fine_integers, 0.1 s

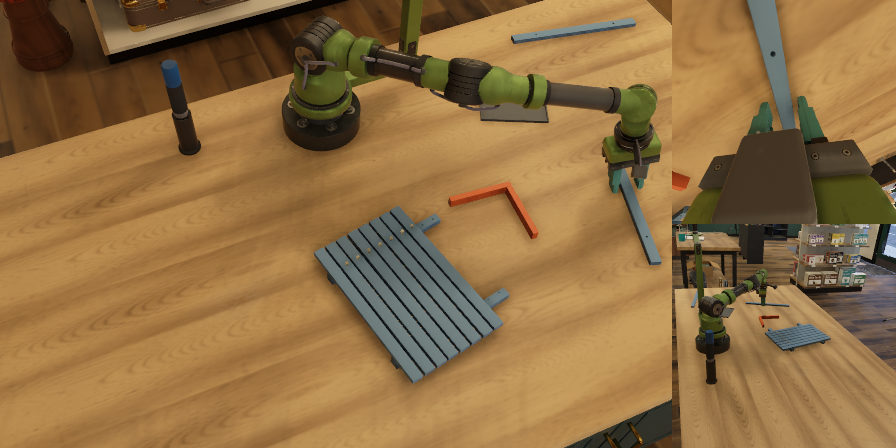R 409 500 19, 13 17 -98, 30 93 20, 38. Camera 1026 -385 1171, -53 22 -82, 38 92 -1
40855,50021,1853,4825,29876,2839,3827

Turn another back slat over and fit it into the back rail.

40849,50024,1637,4821,29867,2843,3541
